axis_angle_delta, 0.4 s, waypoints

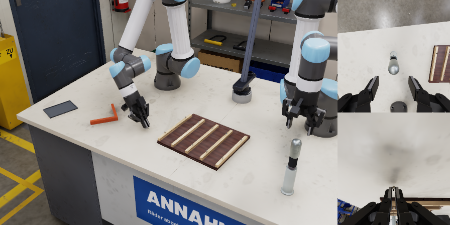R 484 -269 38, 4 53 -85, -100 8 0, 6. L 540 417 293, 0 -1 -100, -10 -99 1, 63. Camera 1658 631 1026, -71 -46 -54, -54 84 -2

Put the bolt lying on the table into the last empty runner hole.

right position: 0.7 2.3 3.6; rotation: -0.99 0.12 -0.01 9.6; gripper: 0.0
left position: 0.0 0.0 0.0; rotation: -0.66 0.43 0.61 0.7
